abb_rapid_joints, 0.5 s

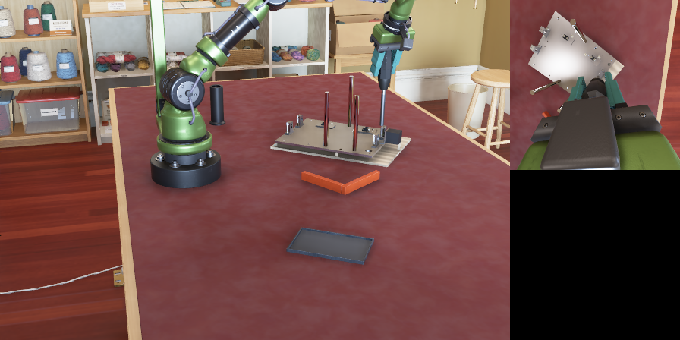R joints -12 44 -27 55 -103 -110 108, 531 78 213, -4 39 -92, 99 12 1, 37. Camera -162 -1522 617, 20 91 -37, 98 -22 -1
MoveAbsJ [-12.2,44.4,-27.1,55.2,-103.4,-110.2,107.6], vmax, fine, tool0;
g_MoveTo 36.8;

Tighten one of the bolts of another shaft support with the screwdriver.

MoveAbsJ [-12.7,45.1,-27.9,57.4,-104.0,-107.5,104.5], vmax, fine, tool0;
g_MoveTo 20.4;
